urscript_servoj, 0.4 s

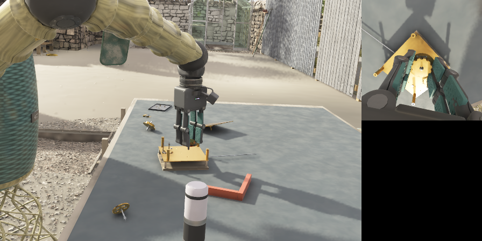R joints 125 37 58 112 -68 -71 -65, 675 -104 88, 2 2 -100, -77 -64 -3, 35. Torso joints 430. Camera 633 -1194 428, 1 97 -26, 100 0 5
servoj([2.1847, 0.6398, 1.0123, 1.9593, -1.1801, -1.2348, -1.1410])
rq_move(176)
set_torso([0.430])

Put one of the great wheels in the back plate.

servoj([2.1809, 0.6387, 1.0076, 1.9633, -1.1860, -1.2268, -1.1368])
rq_move(196)
